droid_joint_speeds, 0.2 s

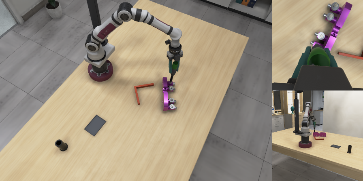R joints -25 35 85 -34 64 58, 462 148 168, 20 -17 -96, -66 -75 -1, 32. Camera 629 -577 1158, -25 43 -87, 86 51 0

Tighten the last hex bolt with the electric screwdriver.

[0.00, 0.01, 0.01, 0.00, -0.02, 0.01, 1.00]
